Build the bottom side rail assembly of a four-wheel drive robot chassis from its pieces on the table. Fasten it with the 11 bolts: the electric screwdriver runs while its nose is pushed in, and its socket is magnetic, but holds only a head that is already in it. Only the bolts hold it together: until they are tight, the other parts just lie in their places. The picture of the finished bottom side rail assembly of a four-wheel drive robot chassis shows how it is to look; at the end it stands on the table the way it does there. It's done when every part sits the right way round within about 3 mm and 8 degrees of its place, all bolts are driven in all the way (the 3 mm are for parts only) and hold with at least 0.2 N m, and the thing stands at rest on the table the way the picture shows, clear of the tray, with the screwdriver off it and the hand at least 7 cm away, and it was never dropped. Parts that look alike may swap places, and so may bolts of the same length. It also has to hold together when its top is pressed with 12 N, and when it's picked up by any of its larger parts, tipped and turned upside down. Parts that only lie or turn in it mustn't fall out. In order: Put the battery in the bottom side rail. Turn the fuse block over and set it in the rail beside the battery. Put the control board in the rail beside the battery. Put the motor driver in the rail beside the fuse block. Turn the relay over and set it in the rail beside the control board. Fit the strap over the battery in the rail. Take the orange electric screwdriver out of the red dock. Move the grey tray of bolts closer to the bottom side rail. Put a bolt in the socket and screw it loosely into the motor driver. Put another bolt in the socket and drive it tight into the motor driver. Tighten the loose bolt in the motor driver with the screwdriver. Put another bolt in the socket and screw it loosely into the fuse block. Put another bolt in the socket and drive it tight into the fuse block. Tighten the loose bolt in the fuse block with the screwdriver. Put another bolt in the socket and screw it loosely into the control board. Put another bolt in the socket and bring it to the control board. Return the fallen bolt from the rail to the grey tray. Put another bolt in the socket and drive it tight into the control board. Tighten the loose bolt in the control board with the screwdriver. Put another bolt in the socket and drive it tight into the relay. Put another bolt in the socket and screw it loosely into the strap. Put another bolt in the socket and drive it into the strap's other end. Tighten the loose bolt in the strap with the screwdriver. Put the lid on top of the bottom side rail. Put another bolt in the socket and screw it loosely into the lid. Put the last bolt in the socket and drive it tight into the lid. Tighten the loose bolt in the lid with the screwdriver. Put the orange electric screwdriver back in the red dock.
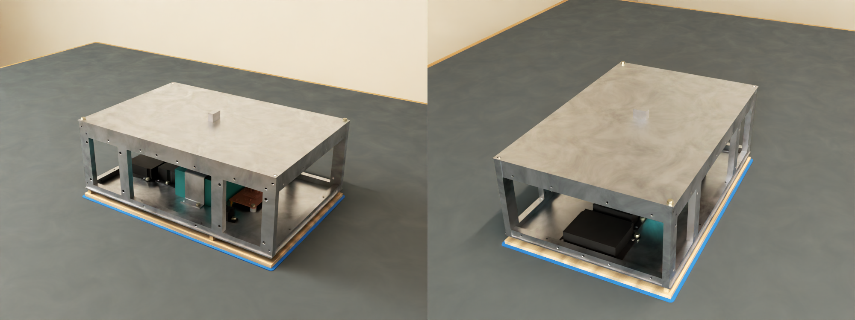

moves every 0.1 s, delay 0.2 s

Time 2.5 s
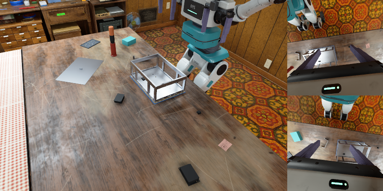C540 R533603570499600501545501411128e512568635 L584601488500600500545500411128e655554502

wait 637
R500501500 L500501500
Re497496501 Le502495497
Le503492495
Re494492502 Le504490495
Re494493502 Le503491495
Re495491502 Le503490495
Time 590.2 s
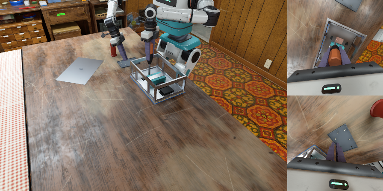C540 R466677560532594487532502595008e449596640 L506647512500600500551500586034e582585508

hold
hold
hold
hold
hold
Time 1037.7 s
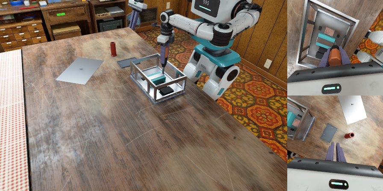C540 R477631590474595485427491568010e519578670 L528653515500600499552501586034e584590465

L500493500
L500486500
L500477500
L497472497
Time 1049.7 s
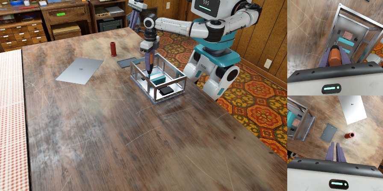C540 R477631590474595485427491568010e519578670 L506653497500600498551501586034e577589473

L500493501
L500489501
L500483501
L501481500
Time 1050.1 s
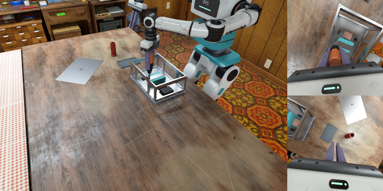C540 R477631589474595485427491568010e519578670 L506652497500600498552501586034e578588473

L501479499
L501481499
L501487500
L500493500
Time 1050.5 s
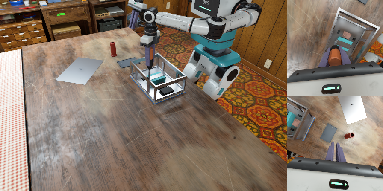C540 R477631589474595485427491568010e519578670 L506645497500600499552501586034e578584473

hold
hold
hold
hold
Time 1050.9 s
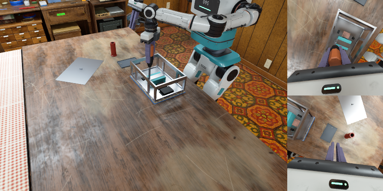C540 R477631589474595485427491568010e519578670 L506641497500600499552501586034e577583473

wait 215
L500496501
L500491501
L500481500
L500471500
L501462499
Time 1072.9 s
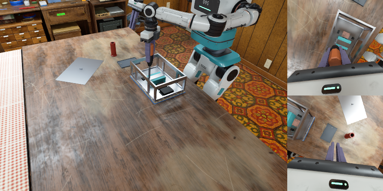C540 R477631589474595485427491568010e519578670 L506639497500600499552501586034e577582473

L504456496500499501500
L512461487499495503500
L521472474498491505500
L526483466498489506500
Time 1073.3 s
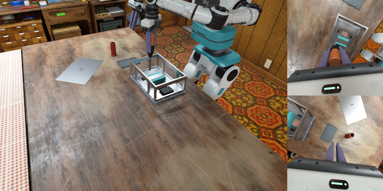C540 R477631590474595485427491568010e519578670 L507622496498600499550502586034e578575474

L528492463498488506500
L529497463498488507500
L530499463498488507500
L531499463498488507500
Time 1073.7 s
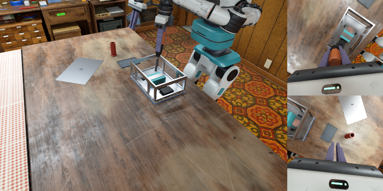C540 R477631589474595485427491568010e519578670 L520617479487599493532510594034e596573457

L531499464499488507500
L530499465500488507500
L530498463500488508500
L530498462500488508500
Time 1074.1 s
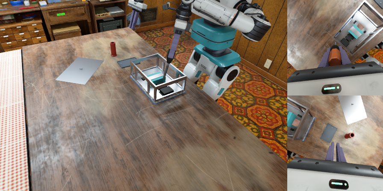C540 R477631589474595485427491568010e519578670 L533617463478597488513515598034e616576447

L531498463500488508500
L529498466500489507500
L524498471500491506500
L517499479500493505500
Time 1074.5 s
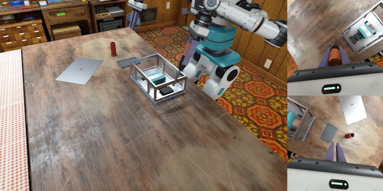C540 R477631589474595485427491568010e519578670 L545616448469594484496515599034e632579443

L511499487500495503500
L506498493
hold
hold
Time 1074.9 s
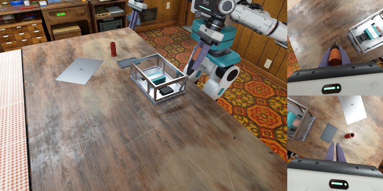C540 R477631589474595485427491568010e519578670 L552616440465592481486514598034e645582443

L500499500500500501500
hold
hold
L500498501
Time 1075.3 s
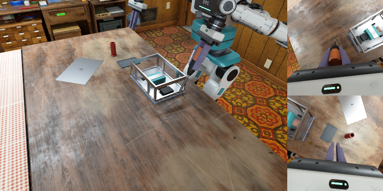C540 R477631589474595485427491568010e519578670 L552616440464592481485514598034e646582443

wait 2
R500500502 L499499501 B499500496
R501500506500501500500 L495499503500501500500 B497500488
R501500513500503500500 L489499507500502500500 B494500478
R502500519500504500500 L484498510499503500500 B491500469
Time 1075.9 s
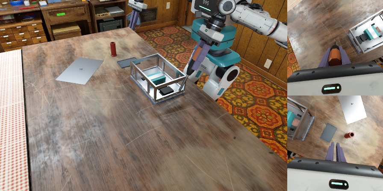C540 R478631593474595486429491570010e522578673 L549616441464592483488514598034e644582443

R503500521500504500500 L481498512499504500500e483495500 B488500460
R504499521500504500500 L482498513500504500500 B486501452
R505500520500504500500 L484497513500504501500 B484501445
R505500517500503500500 L486499512500504501500 B482501438
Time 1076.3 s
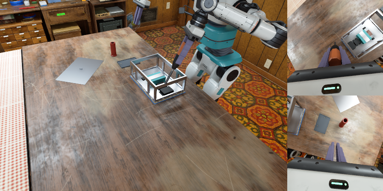C540 R487631620471595490442491581010e543579691 L531616458462592489504514599034e624580444

R505500516500503500500 L487499513500503501500 B481501432
R506500515500503500500 L489498513499503500500 B479501428
R506500512500503500500 L492498511499503500500 B478502424
R506499509 L495498509 B477502421
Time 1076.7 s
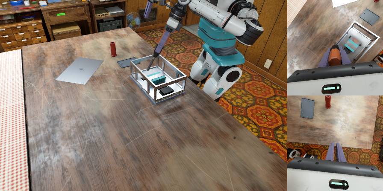C540 R508631656470595498464491593010e580580711 L511616488460592498529514595034e599580452

R505499506501501500500 L496498507501501501500 B477502420
R504500504 L497499505 B477502420
R502500503500501500500 L499499503500501500500 B478502420
R501500501 B478501421
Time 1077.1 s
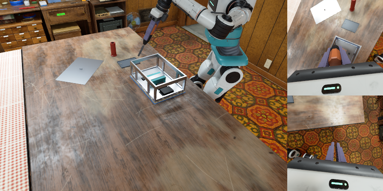C540 R542631687470595506490490599010e626581721 L500616525461592509553514584034e576580467

R499500499 L501498498500500501500 B478501424
R497500497500499499500 L502498495500499501500 B479501429
R494499494 L503498491501498500500 B481501434
R491500493500498500500 L501499488501498500500 B483501440
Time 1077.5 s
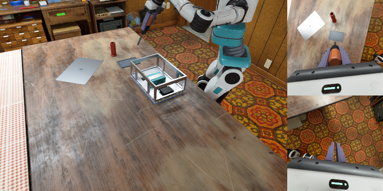C540 R578631706472595512513491599010e667581720 L500616557464591518571515569034e561580484

R489501493500497500500 L501499486500498500500 B485501446
R487500493500497500500 L502499484500497500500 B487501454
R485499492500497500500 L501499482500497500500 B489501462
R484500492500497500500 L500499480500497500500 B492500471
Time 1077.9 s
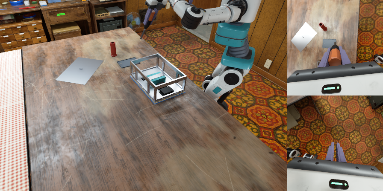C540 R601631712474595516525491596010e691580715 L505616575466591523579514560034e554580493

R483500492500496500500 L501499479500496500500 B495500480
R481500492500496500500 L501499478500496500500 B497500489
R481500491500496500500 L500499478500496500500 B501500497
R483499492501497500500 L501499480500496500500 B510500501
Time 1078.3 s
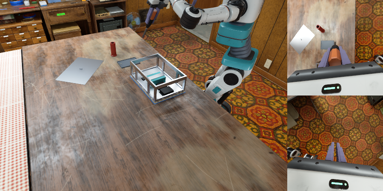C540 R604631711475595516526491596010e694579712 L507616575466591523580515559034e554581493

R488500495501498500500 L501499486 B521500501
R493502498500498500500 L499500494 B532500500
R497502500 L499500499500499499500 B542500500
B550500501
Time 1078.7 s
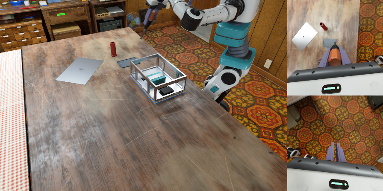C540 R592631712474595516522490597010e682579717 L500616572466591522577514562034e551581492

B557500501
R499500500 L500500500 B562500501
B565500501
B566500501
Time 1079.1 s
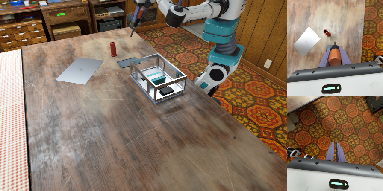C540 R574631723474595515522490597010e667579726 L483616583466591522577514563034e536581502

B565500501
B563500501
B559500501
R501500500 L500498500 B553500500
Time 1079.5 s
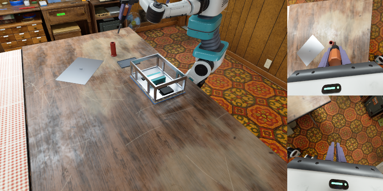C540 R549631739474595515522490597010e643579742 L459616598466592521577514563034e513581516

B545500500
B536500501
L502498499500500501500 B526500501
B515500500
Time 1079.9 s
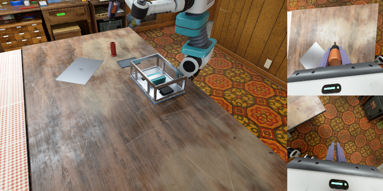C540 R528631751474595515521491597010e619579756 L438616610466592521577514563034e490581531

B506500500
R500499499 L502497498 B501500504
R496499497500499500500 L501498494500499500500 B500500510
R491500495500498500500 L501499489500498500500 B500500517
